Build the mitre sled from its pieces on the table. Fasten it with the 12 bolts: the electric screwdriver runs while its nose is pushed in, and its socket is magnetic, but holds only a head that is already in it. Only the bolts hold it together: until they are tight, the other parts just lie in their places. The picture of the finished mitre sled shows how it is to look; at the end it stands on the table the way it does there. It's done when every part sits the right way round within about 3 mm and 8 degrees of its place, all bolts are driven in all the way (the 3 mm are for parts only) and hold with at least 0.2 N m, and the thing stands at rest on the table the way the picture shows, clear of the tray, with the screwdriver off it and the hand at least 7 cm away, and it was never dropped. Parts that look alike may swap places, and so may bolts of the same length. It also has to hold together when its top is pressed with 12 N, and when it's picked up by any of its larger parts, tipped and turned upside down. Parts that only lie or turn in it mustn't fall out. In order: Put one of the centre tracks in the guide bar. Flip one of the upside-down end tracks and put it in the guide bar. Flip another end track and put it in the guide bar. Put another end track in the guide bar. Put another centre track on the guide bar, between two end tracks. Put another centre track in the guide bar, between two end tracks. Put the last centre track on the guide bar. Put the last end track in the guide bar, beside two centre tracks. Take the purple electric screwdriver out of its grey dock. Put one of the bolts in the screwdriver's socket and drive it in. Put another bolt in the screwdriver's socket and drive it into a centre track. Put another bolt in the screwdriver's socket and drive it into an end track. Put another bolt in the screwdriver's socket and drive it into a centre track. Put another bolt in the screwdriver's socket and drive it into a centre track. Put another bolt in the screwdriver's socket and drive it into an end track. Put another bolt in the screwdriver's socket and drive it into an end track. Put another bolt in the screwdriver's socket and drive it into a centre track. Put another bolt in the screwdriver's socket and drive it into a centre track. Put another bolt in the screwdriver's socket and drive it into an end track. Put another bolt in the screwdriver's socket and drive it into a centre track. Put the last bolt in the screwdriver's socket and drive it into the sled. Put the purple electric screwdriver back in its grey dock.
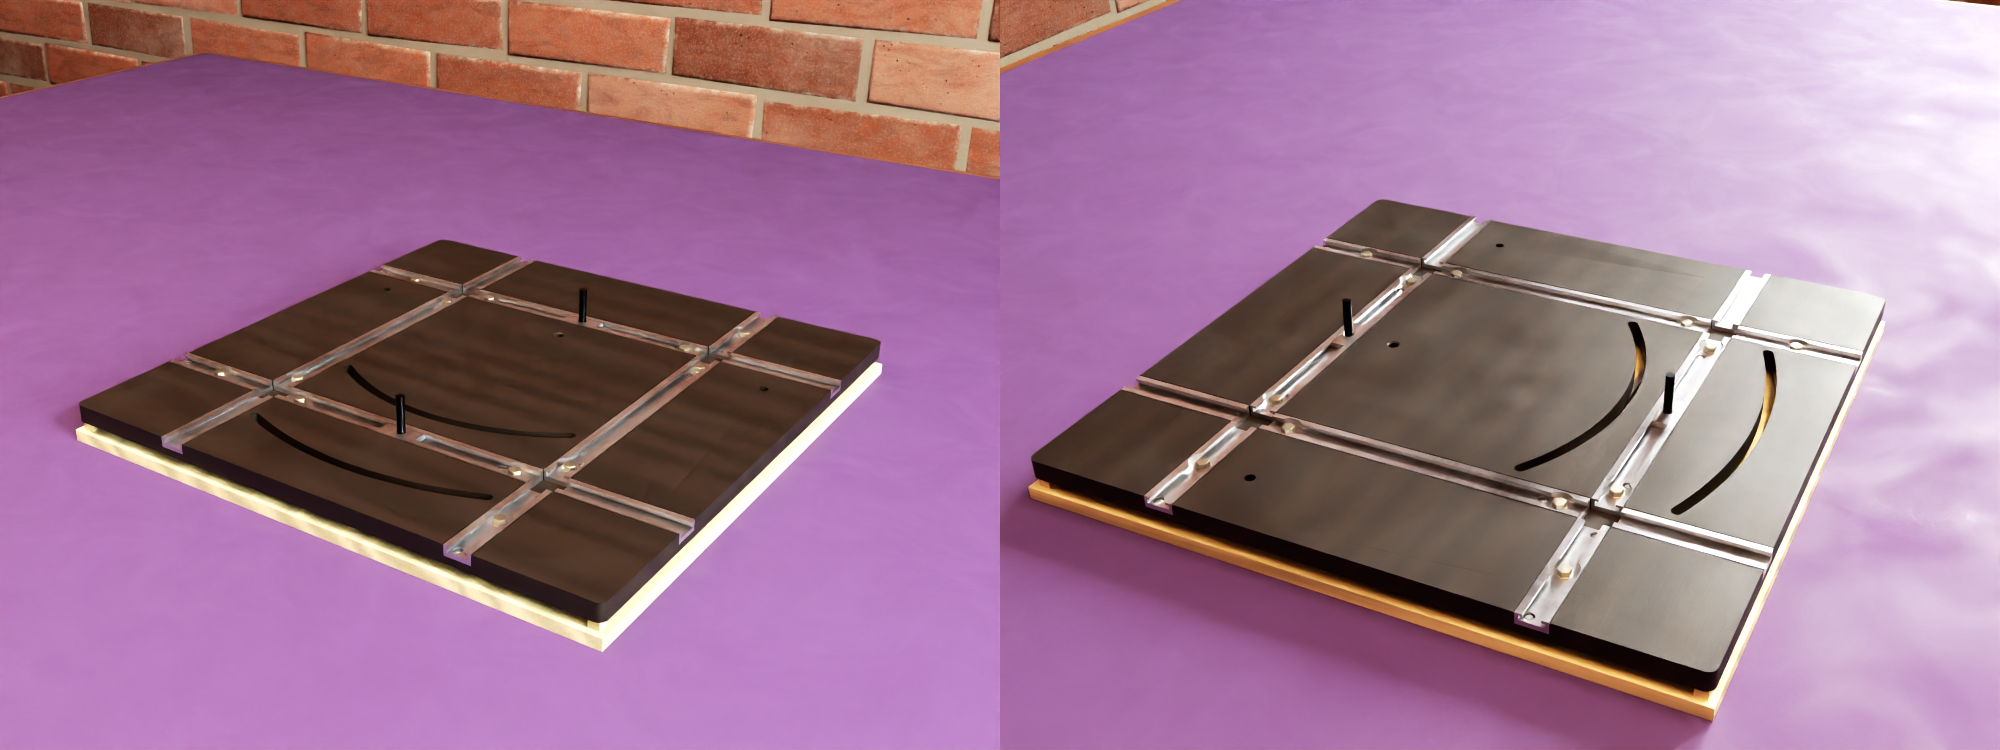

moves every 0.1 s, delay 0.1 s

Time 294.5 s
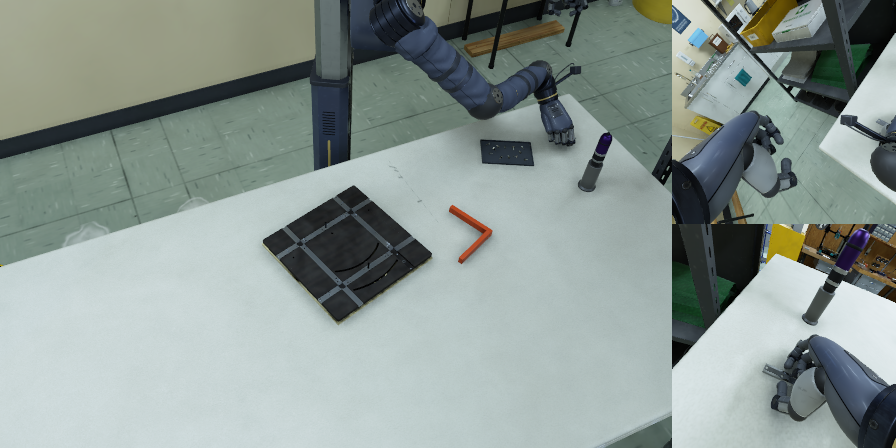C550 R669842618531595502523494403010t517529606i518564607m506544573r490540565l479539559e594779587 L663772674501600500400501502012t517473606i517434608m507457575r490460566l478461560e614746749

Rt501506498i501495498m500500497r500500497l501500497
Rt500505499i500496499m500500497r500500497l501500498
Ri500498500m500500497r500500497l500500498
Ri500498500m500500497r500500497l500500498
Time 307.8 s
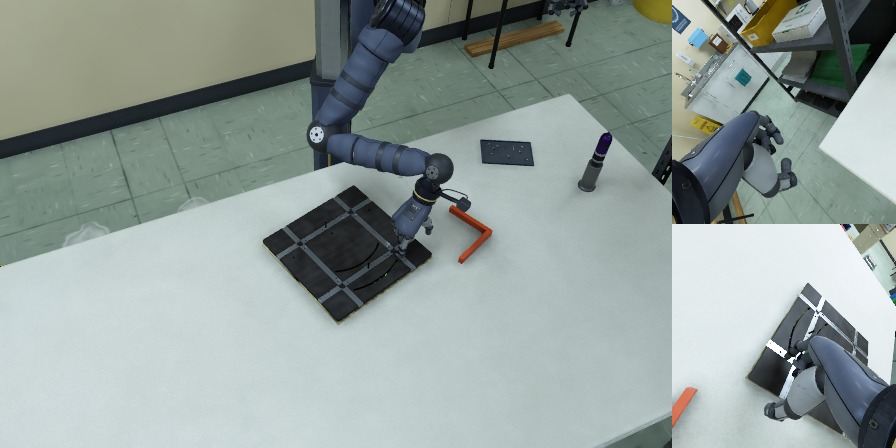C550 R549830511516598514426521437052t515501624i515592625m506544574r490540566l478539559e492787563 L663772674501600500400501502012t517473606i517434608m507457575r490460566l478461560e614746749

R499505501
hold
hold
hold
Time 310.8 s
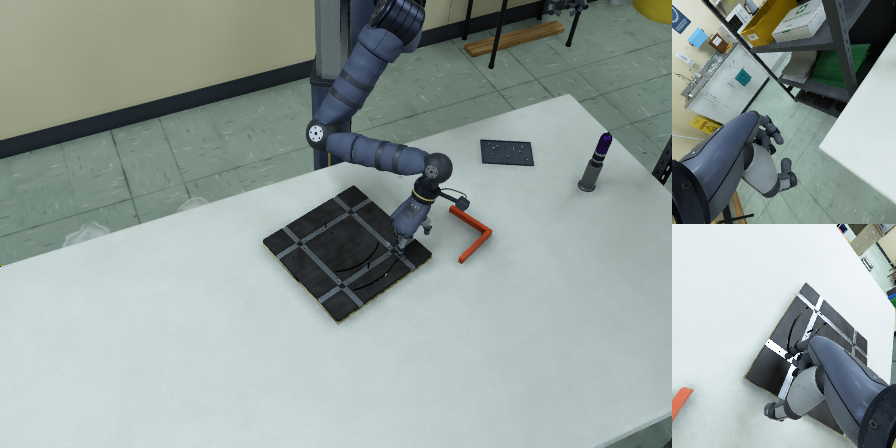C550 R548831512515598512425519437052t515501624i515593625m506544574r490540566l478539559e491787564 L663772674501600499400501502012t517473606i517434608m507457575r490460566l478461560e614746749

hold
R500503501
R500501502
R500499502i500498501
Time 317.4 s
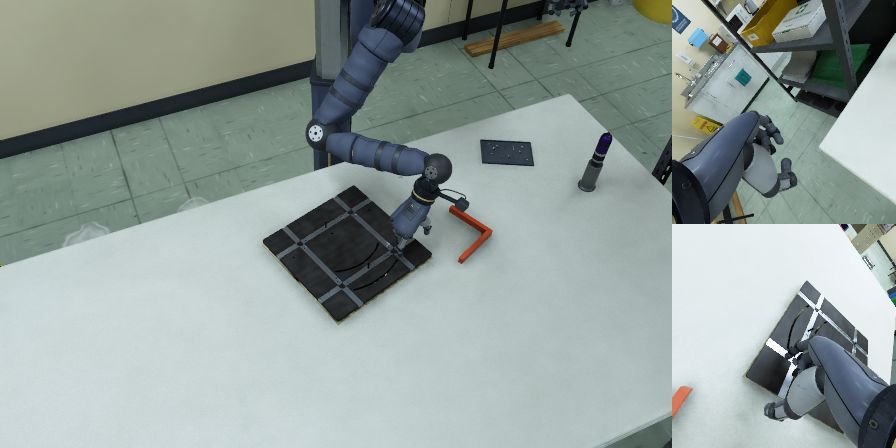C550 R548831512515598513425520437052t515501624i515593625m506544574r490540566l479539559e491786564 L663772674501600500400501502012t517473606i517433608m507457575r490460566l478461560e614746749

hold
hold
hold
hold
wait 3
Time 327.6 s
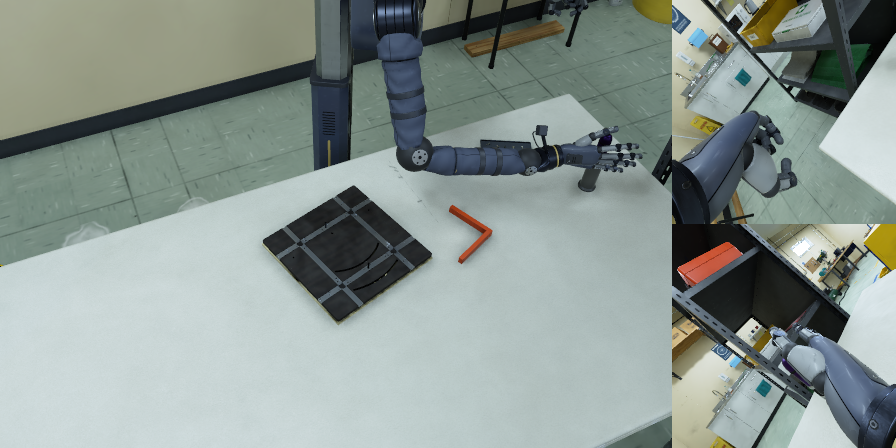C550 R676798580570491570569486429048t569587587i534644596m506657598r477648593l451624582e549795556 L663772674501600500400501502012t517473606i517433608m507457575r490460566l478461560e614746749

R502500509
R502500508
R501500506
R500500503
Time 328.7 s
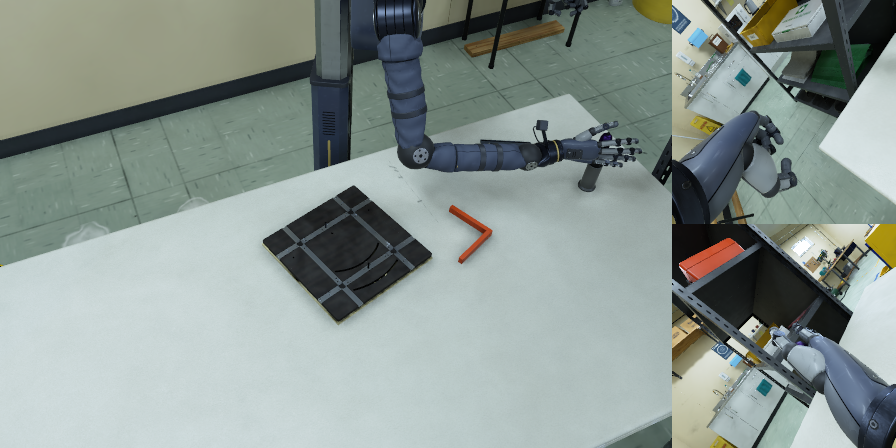C550 R677798583570491571569486429046t569588586i533641600m506655600r477648594l451624582e549796559 L663772674501600500400501502012t517473606i517433608m507457575r490460566l478461560e614746749

Rt496506496i490446509m499445519r507457521l509476517
Rt495506496i492452498m499446507r509441511l514459513
Rm500460496r506453497l513456502
Rm500481494r503473492l507472493
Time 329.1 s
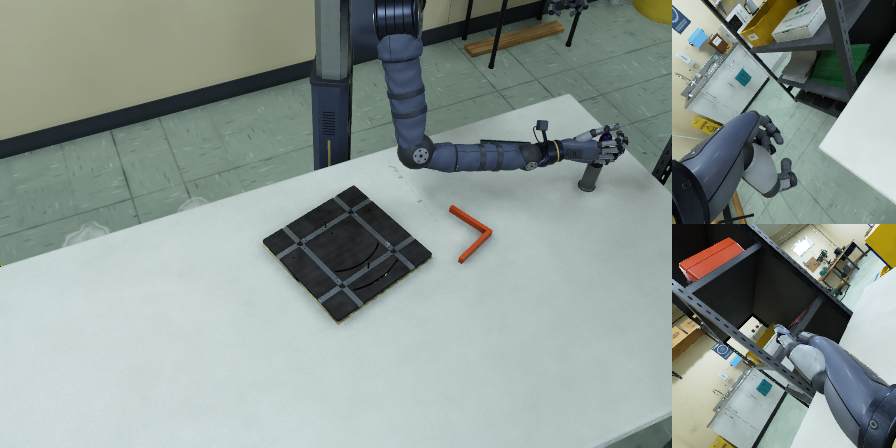C550 R677798583570491571569486429000t564594582i523585608m505594615r486589610l465584597e549796559 L663772674501600500400501502012t517473606i517433608m507457575r490460566l478461560e614746749

Rt500501499i500496497m500491497l504484493
Rm500495497r501496499l502491495
Rt501501498i500485491m500483491r501485492l501495499
Rl500499500
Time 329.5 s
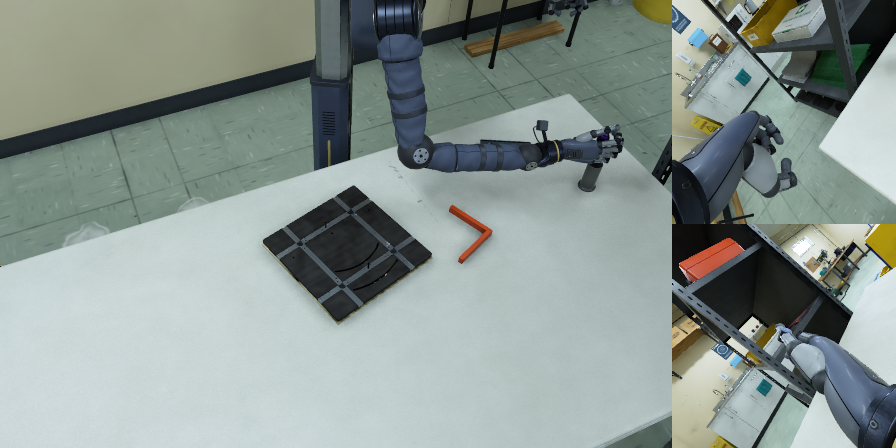C550 R678798583570491571569486429000t564595581i523578604m505581610r487576604l468568590e550796559 L663772674501600500400501502012t517473606i517433608m507457575r490460566l478461560e614746749

Rt500500499i499488492m500486492r500487492l500500501
Ri499490491m500489490r500489490
R499499500i500491491m500490490r500490490
Ri500500501m500491489r501492489
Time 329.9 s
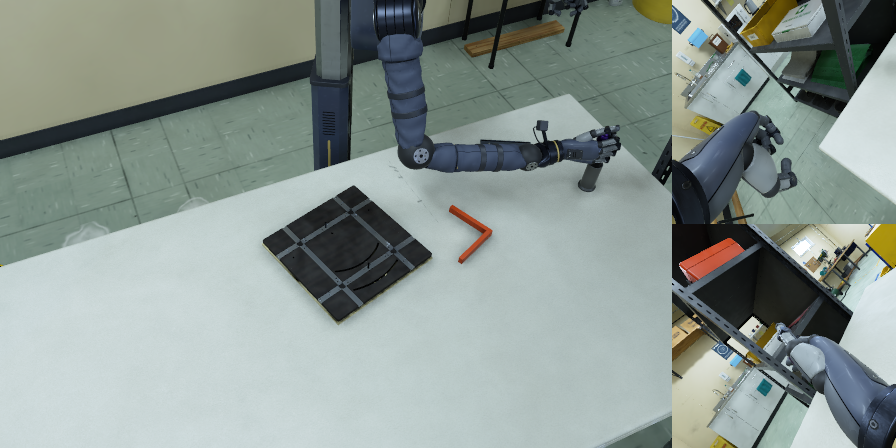C550 R677798583570491571569486429000t564596580i522563593m505563597r487559591l468569591e550796558 L663772674501600500400501502012t517473606i517433608m507457575r490460566l478461560e614746749

Rm500493489r500502502
R498500501m500494489
Ri500498498m500499499r500499499l501495496
R497500501t498501500m500499498r500498498
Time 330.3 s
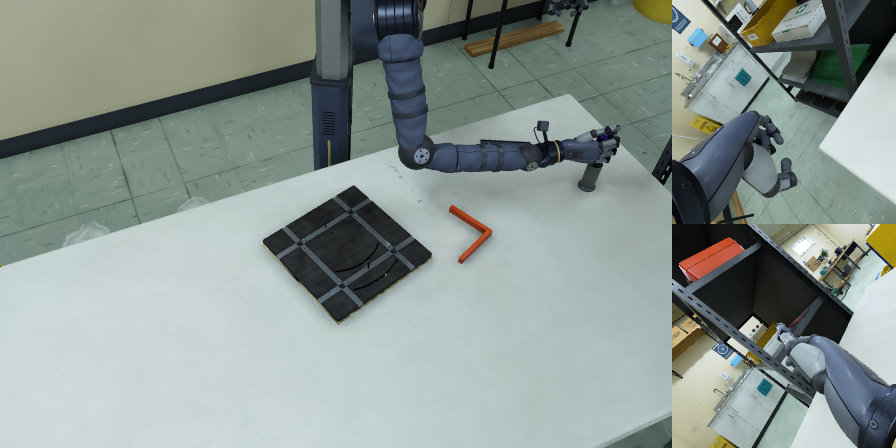C550 R678798583570491571570486430000t564595580i522565596m505556588r488559592l468567590e550795558 L663772674501600500400501502012t517473606i517433608m507457575r490460566l478461560e614746749

Rt496502500i500497497m500499498l501495496
Rt495503499i500496497m500498497r500497497l501496498
Rt495503499i500496496m500498496l500496498
Rt496502499i500496496m500498496r500497496l500496498
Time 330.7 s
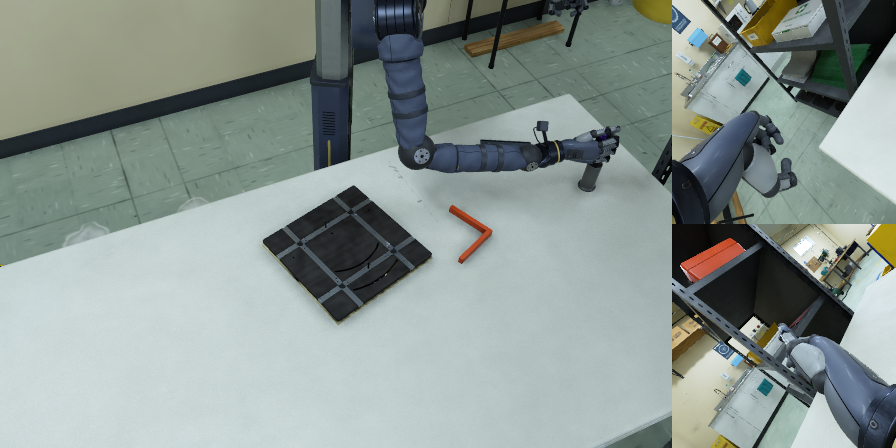C550 R677798583570491571570485430000t560598579i522560592m505555588r488556589l469564588e550795558 L663772674501600500400501502012t517473606i517433608m507457575r490460566l478461560e614746749

Rt496501499
Ri500498497m500498497r500498497
R497501500t497501500i500498497m500498497
Rt498501500i500498497m500498497
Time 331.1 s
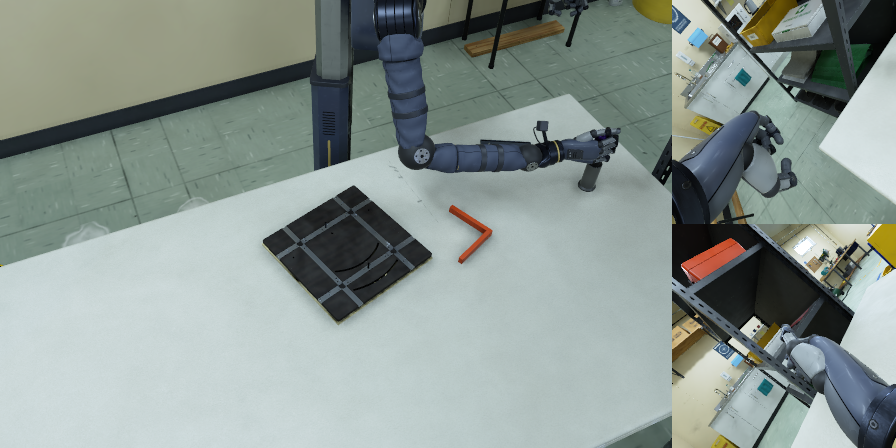C550 R677798583570491571570485430000t556599578i522558589m505553586r488554587l469562587e550795558 L663772674501600500400501502012t517473606i517433608m507457575r490460566l478461560e614746749

Ri500498497m500498497r500498497
Ri500498497m500498497
R497502500i500498497m500498497
Ri500498497m500498497r500498497
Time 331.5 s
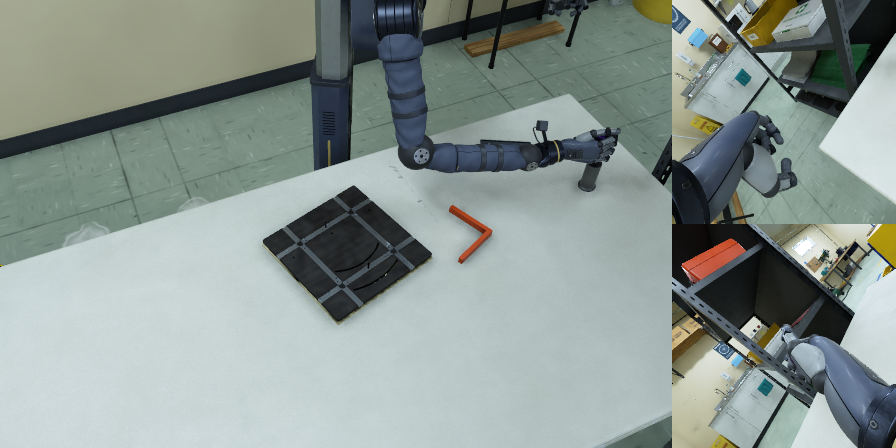C550 R677797583570491571570485430000t555600578i522556588m505551585r488552586l469562587e549795558 L663772674501600500400501502012t517473606i517433608m507457575r490460566l478461560e614746749

Rt502499500i500498497m500498496l501498499
Rt504498501
R497502500t507497501i500498497r500498497
Rt507497502m500499496
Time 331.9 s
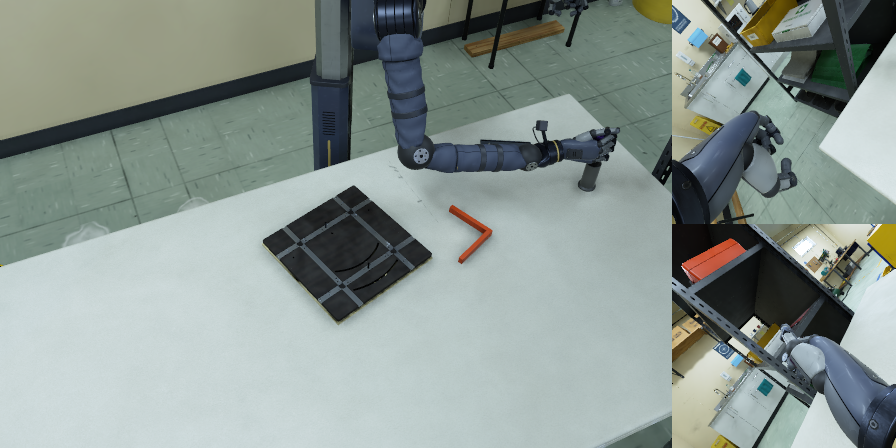C550 R677798583570491571570485430000t559598579i522555587m505549584r488551585l470560587e549795558 L663772674501600500400501502012t517473606i517433608m507457575r490460566l478461560e614746749

Ri500498497m500499496l500498499
Rm500499496r500498497
Ri500498497m500499496
R499503500
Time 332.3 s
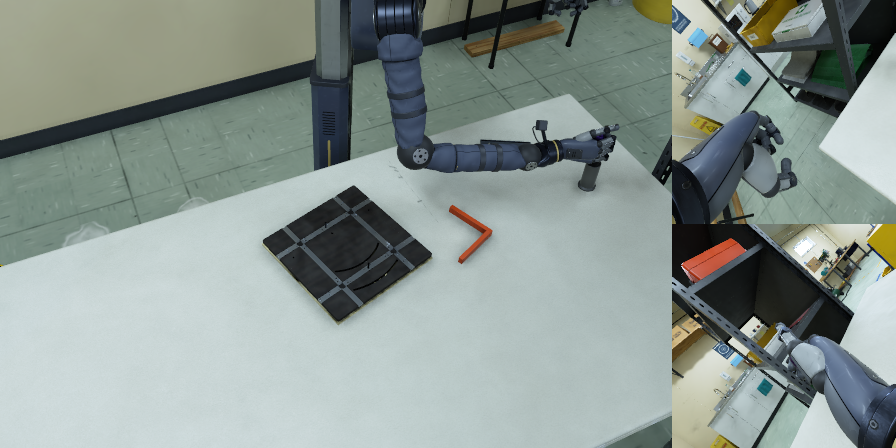C550 R677797583570491571570485430000t565596580i522553586m505548583r488549584l470559586e549795558 L663772674501600500400501502012t517473606i517433608m507457575r490460566l478461560e614746749

R500502500i500498497m500499496l500498499
R500502500r500499497
R500502500m500499496
R500502500i500498497r500499497
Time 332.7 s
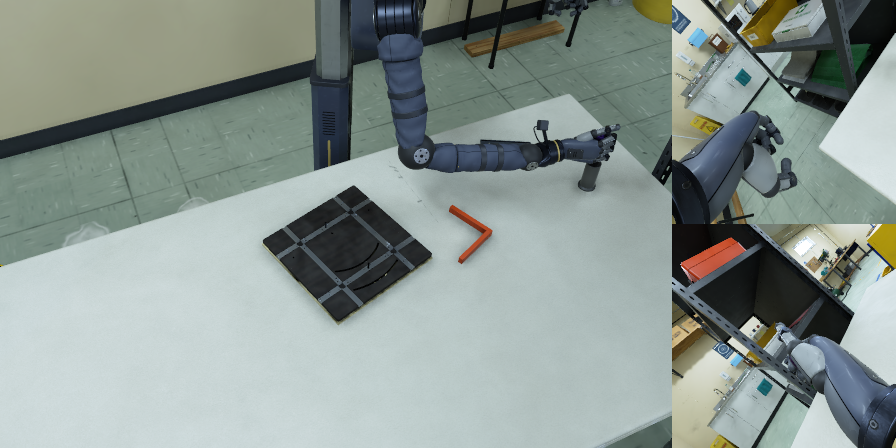C550 R678798583570491571570485430000t565596580i522552585m505547582r488548583l469558586e550795558 L663772674501600500400501502012t517473606i517433608m507457575r490460566l478461560e614746749

R500502499m500499496r500499497l501499499
R501502499r500499497
R501501499i500498497m500499496r500499497
R501501500r500499497l500499499
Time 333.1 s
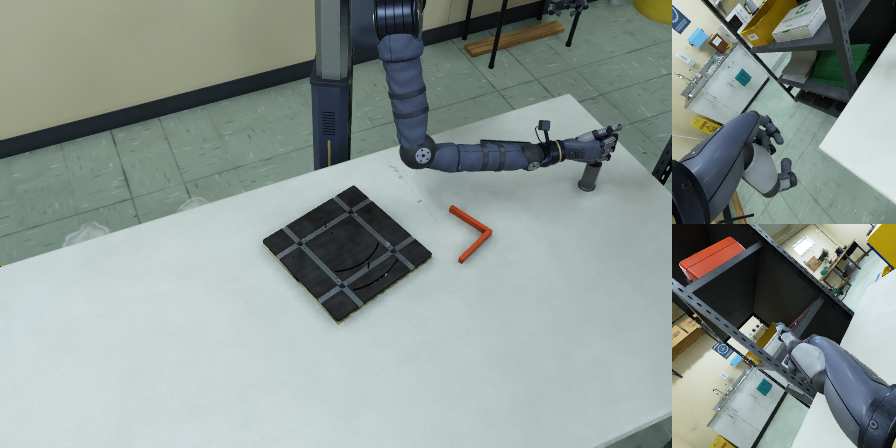C550 R679798583570492571570486430000t565596580i522551584m505545581r488547582l470557585e551795558 L663772674501600500400501502012t517473606i517433608m507457575r490460566l478461560e614746749

Rm500499496r500499497
R500500500i500498497r500499497l500499499
R501500499m500499496r500499497l500499499
R501500499r500499497
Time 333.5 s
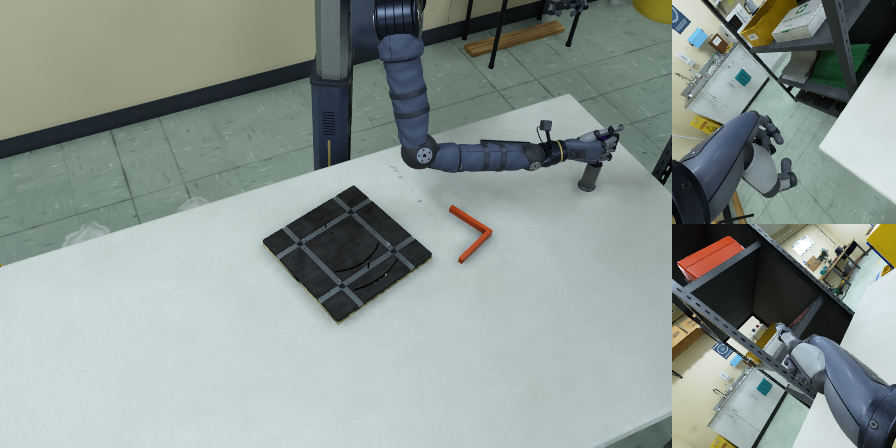C550 R680798583570491571570486430000t565596580i522550584m505544580r488546581l470556584e552795558 L663772674501600500400501502012t517473606i517433608m507457575r490460566l478461560e614746749

R501500499i500498497m500499496r500499497l500499499
R501500499r500499497l500499499
R501500499m500499496r500499497
R502499499i500499497r500499497l500499499
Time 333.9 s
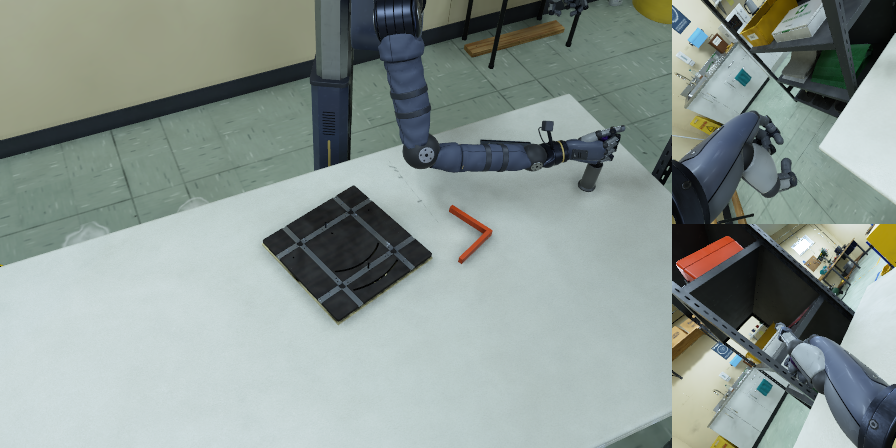C550 R680798583570491571570486429000t565596580i522548583m505543578r488544580l470555583e553795558 L663772674501600500400501502012t517473606i517433608m507457575r490460566l478461560e614746749

R503499499i500499497m500499496r500499497l500499499
R503499498i500499497r500499497
R503499498i500499497m500499496r500499497l500499499
R502499498i500499497r500499497
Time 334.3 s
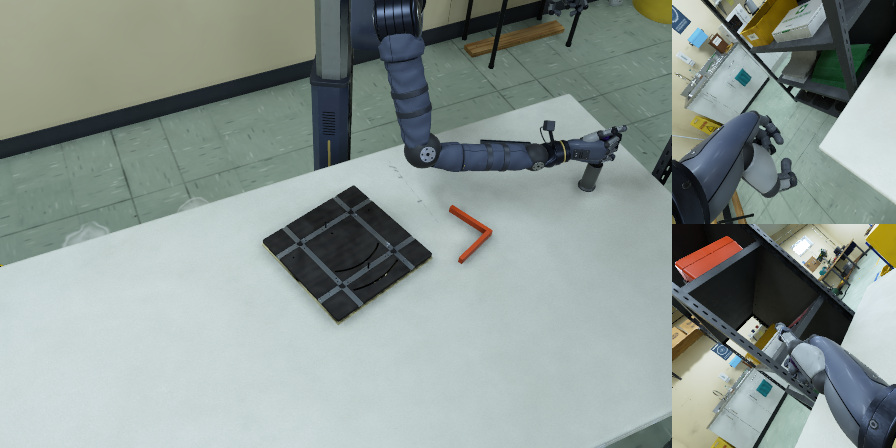C550 R682797583570491570569487429000t565596580i522547582m505541577r489542578l470555582e554795558 L663772674501600500400501502012t517473606i517433608m507457575r490460566l478461560e614746749

R502499498i500499497m500500496l500499499
R503499497i500499497m500500496r500499497
R503499497i500499497m500500496l500499499
Ri500499497m500500496r500499497
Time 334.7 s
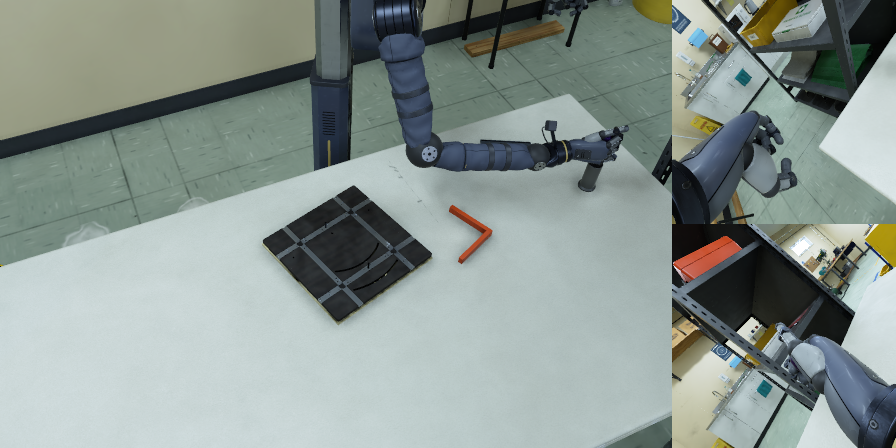C550 R683797582571491570569487429000t564596580i522546581m505540575r489540576l470554581e555794559 L663772674501600500400501502012t517473606i517433608m507457575r490460566l478461560e614746749

R502500498i500499497m500500496l500499499
R503500497m500500496r500499497
R503500497i500499497m500500496l501499499
Rm500500496r500500497
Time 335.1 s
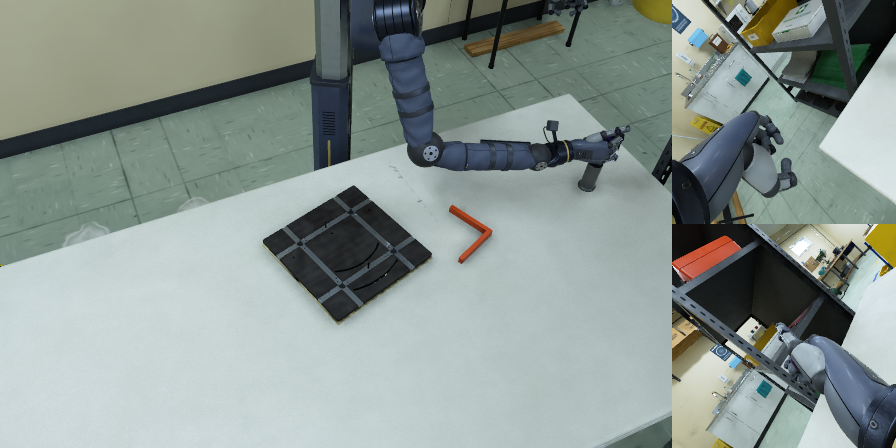C550 R684797582571491570569487429000t564596580i522545580m505538574r489538574l470553580e556794559 L663772674501600500400501502012t517473606i517433608m507457575r490460566l478461560e614746749

Ri500499497m500500496r500500497l500499499
Rm500500496r500500497l500499499
Ri500499497m500500496r500500496l500499499
Rm500500496l500499499
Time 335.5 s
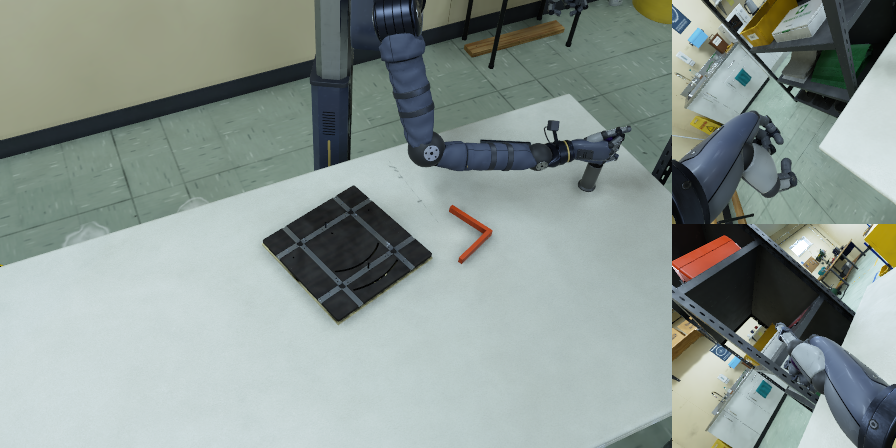C550 R684797582571491570569487429000t564596580i522545580m505538573r489537573l471551579e556794559 L663772674501600500400501502012t517473606i517433608m507457575r490460566l478461560e614746749

Ri500499497r500500496l500499499
Rm500500495l500499499
R500498497i500499497r500500496l500499499
R500496497l500499499
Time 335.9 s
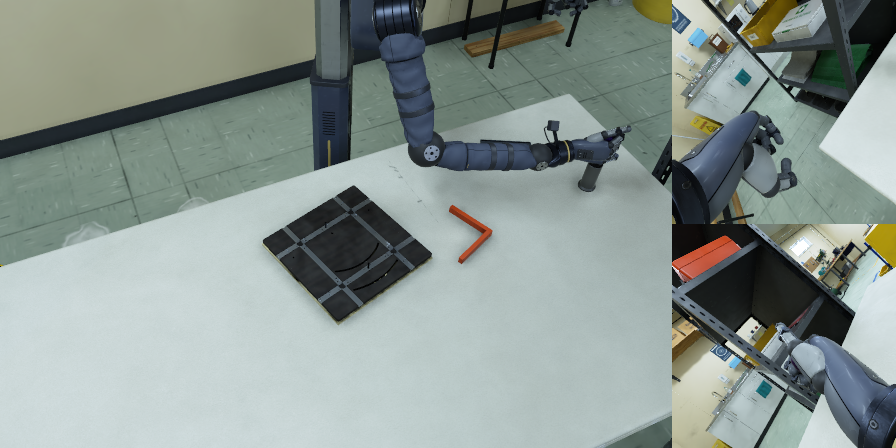C550 R684797582571491570569487429000t564596580i522544579m506537572r489536572l471550578e556794559 L663772674501600500400501502012t517473606i517433608m507457575r490460566l478461560e614746749

R500492497i500499497l500499499
R500488498i500499497r500500496l500499499
R500482499m500500495l500499499
R500478500i500499497
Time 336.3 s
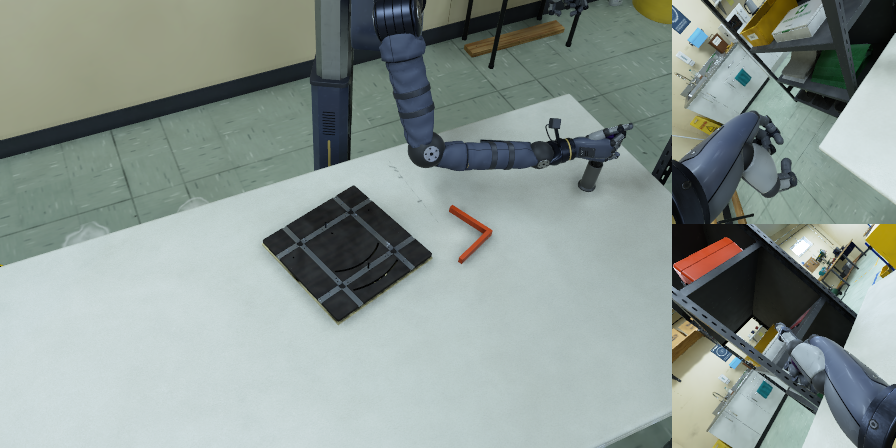C550 R684793581571491570569487429000t565596580i522543578m506536572r489535571l471549577e556794558 L663772674501600500400501502012t517473606i517433608m507457575r490460566l478461560e614746749

R500473501l501499499
R500468502i500499497r500500496
R500463501
R500461500i500499497l500499499
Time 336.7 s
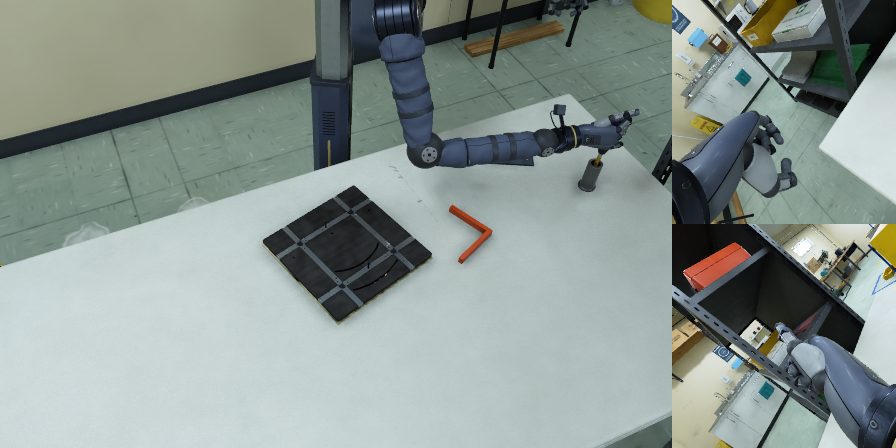C550 R684780582570491570569486429000t565596580i522542578m506536571r489534570l471548576e555794557 L663772674501600500400501502012t517473606i517433608m507457575r490460566l478461560e614746749

R500462499499500500500
R500465499i500499497m500500495
R500474499r500500496l500499499
R500483500i500499496
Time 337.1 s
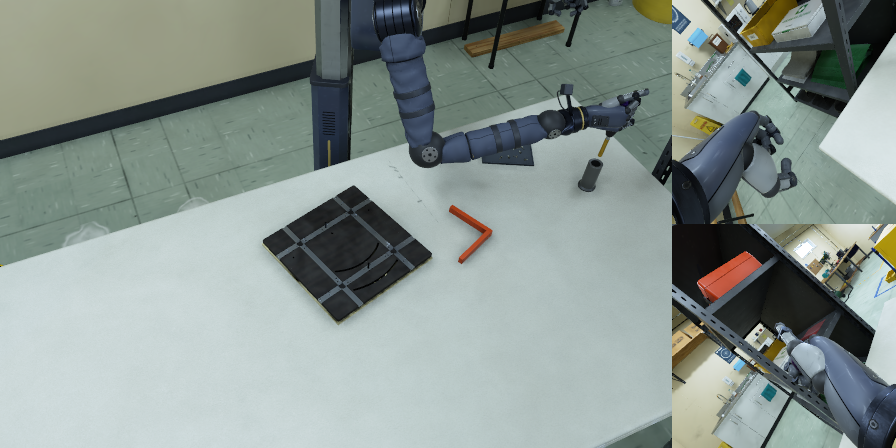C550 R685765581570491570569486429000t565596580i522542577m506535570r489534569l471547576e557793558 L663772674501600500400501502012t517473606i517433608m507457575r490460566l478461560e614746749

R500491500
Rl500499499
hold
hold
Rm500501495l500499499
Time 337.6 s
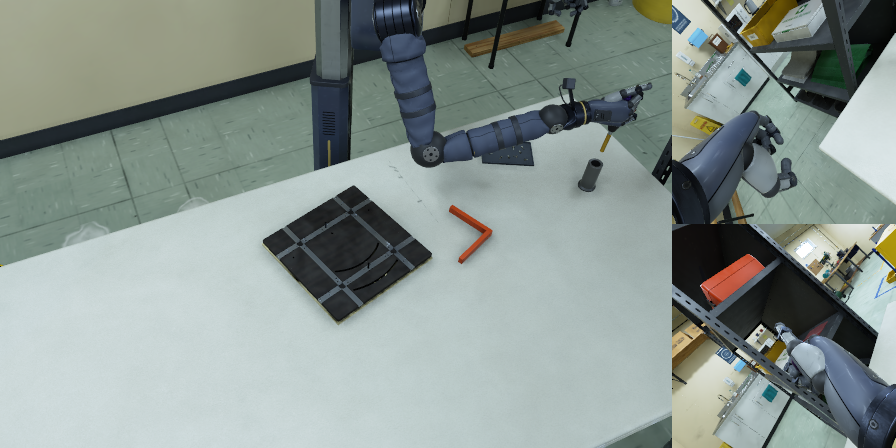C550 R685763581570491570569486429000t565595580i522541577m506535570r489533569l471546575e557793558 L663772674501600500400501502012t517473606i517433608m507457575r490460566l478461560e614746749

hold
hold
Rr500500496
Rl500499499
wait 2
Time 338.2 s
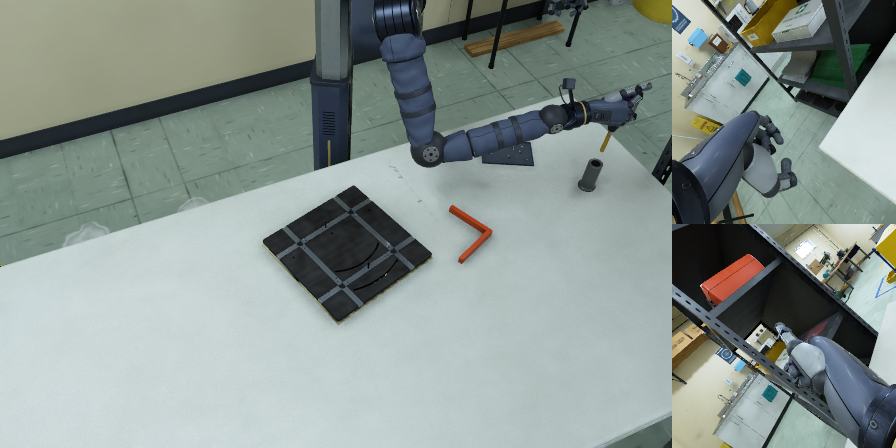C550 R685763581570491570569486429000t565595580i522541577m506535569r489533568l471546575e557793558 L663772674501600500400501502012t517473606i517433608m507457575r490460566l478461560e614746749

Ri500499496l500499498
hold
hold
hold
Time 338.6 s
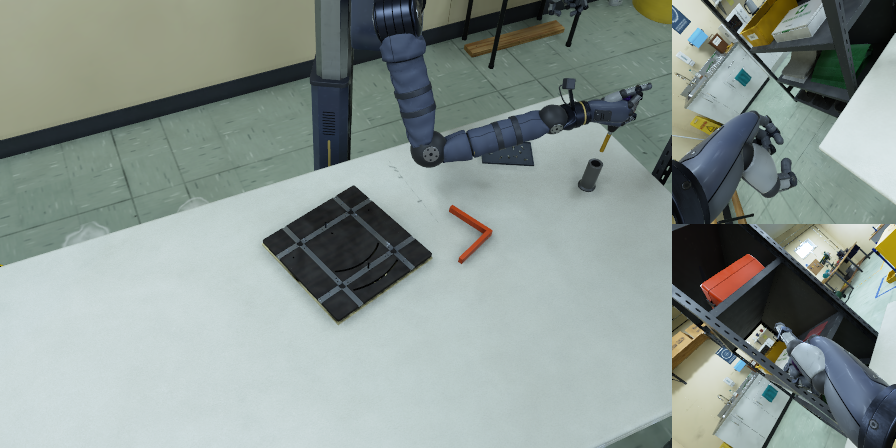C550 R685763581570491570569486429000t565595580i522540576m505534569r489533568l471545574e557793558 L663772674501600500400501502012t517473606i517433608m507457575r490460566l478461560e614746749

Rm499501495
hold
Rr500500496
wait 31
B500500499
R498499498 L500500498 B500500493
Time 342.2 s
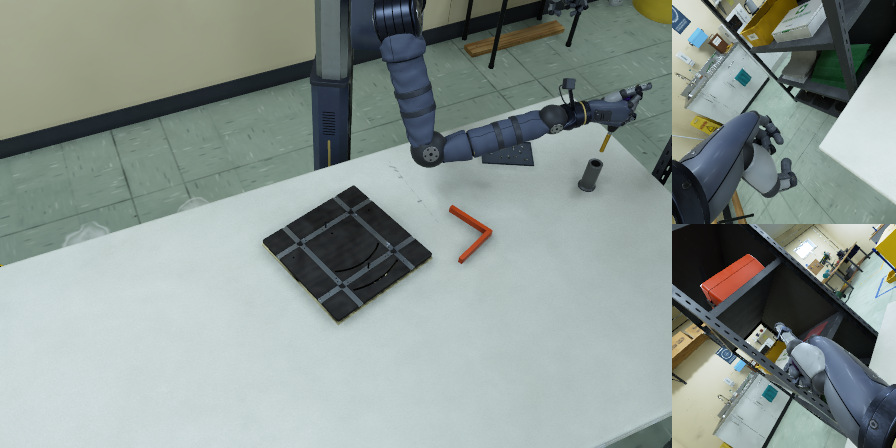C550 R685763581570491570569486429000t565595580i522540576m505534568r489532567l471545574e557793558 L663772674501600500400501502012t517473606i517433608m507457575r490460566l478461560e614746749

R495499491500501501500 L501500492500502500500 B500500483
R491500482500503501500 L501499484500503500500 B500500472
R487500476499504500500 L501499478500504500500 B500500463
R486500476499504500500e485500493 L501500477500504500500 B500500454
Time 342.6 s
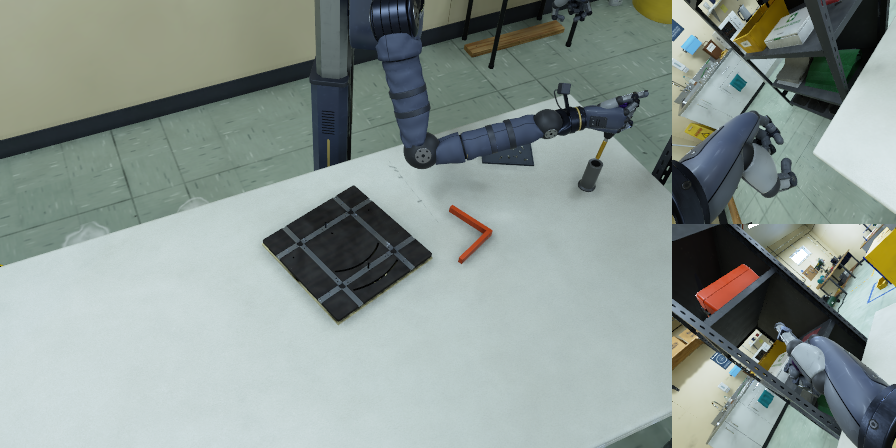C550 R678763567576491564563486423000t565595580i522540576m505534568r489532567l471545574e546793554 L664772661501600499401501511012t517473606i517433608m507457575r490460566l478461560e623747737

R486499479500504500500 L500500479500504500500 B500500446
R486499482500504500500 L498499482500504500500 B500500439
R486499484500504500500 L497499484500504499500 B500500433
R487499486499503500500 L497500485500503499500 B500500428
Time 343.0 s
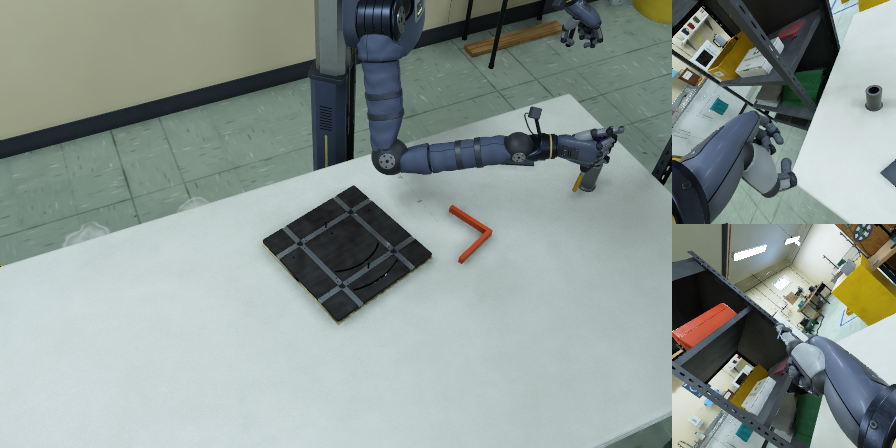C550 R654763534589491545544486411000t565595580i522540576m505534568r489532567l471545574e523794551 L663772629500600499406501534012t517473606i517433608m507457575r490460566l478461560e638747711

R488500489499503501500 L496500487500503500500 B500500424
R489499491500503500500 L496499490 B500500421
R491499495 L497499493500502500500 B500500419
R494498498500501500500 L498499496 B500500419
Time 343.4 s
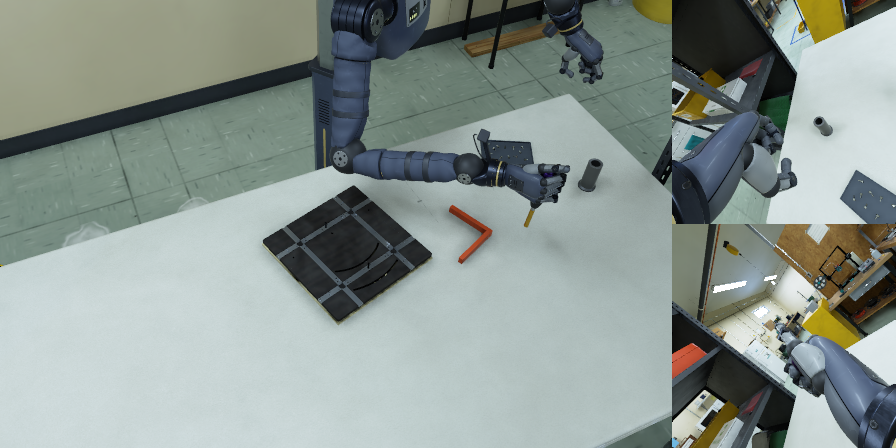C550 R618764503598491519518486403000t565595580i522540576m505534568r489532567l471545574e496794555 L652772592500600499418501558012t517473606i517433608m507457575r490460566l478461560e649747679

R497499499 L498500498 B500500420
R500500501 L499500501 B500500423
R503499502 L501500503 B500500426
R507499503500499501500 L504499506499499500500 B500500431
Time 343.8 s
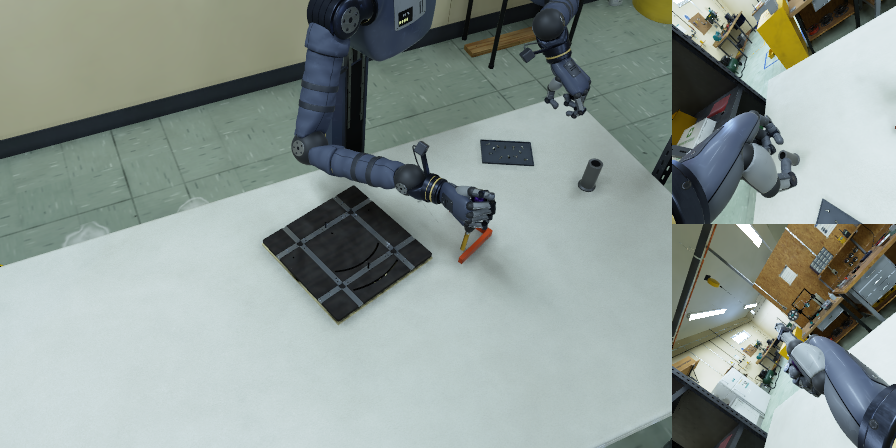C550 R580764485599491495494486401000t565595580i522540576m505534568r489532567l471545574e475794565 L634772563500600499435501576012t517473606i517433608m507457575r490460566l478461560e652747648

R511499504500498501500 L506499508499498500500 B500500437
R514499504500497500500 L508500509500497500500 B500500444
R517498504500497500500 L510500510500497500500 B500500451
R519499504500497501500 L512500511500497500500 B500500460
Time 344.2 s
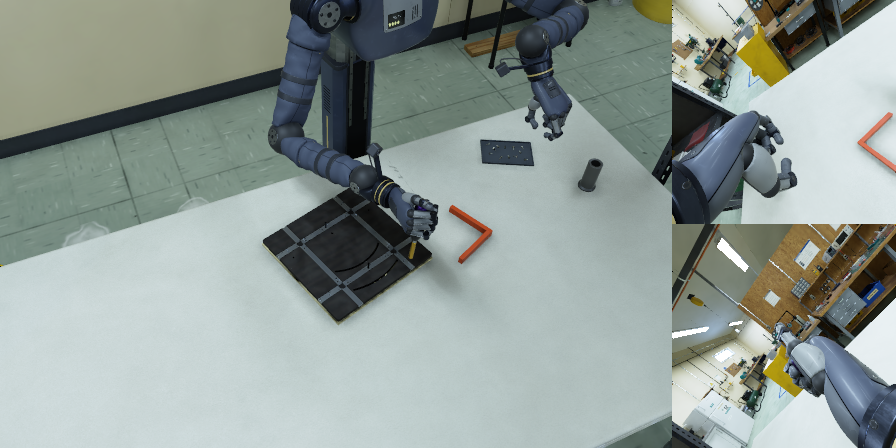C550 R553763478598491480479486403000t565595580i522540576m505534568r489532567l471545574e463794572 L619772547500600499447501585012t517473606i517433608m507457575r490460566l478461560e651747630

R522499504500497501500 L514500513500497500500e508496514 B500500469
R524499504500496501500 L515500514500496500500 B500500479
R526499504500496501500e508497489 L516500514500495500500 B500500489
R526499504500496501500 L516500514500496500500 B495500497
